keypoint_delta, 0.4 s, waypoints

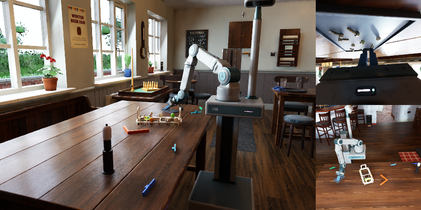R 71 426 2006, -60 61 52, -65 0 -76, 6. Base. Camera 444, 0 19 98, 100 0 0

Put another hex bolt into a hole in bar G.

R488463509515524482521524489 B500500500
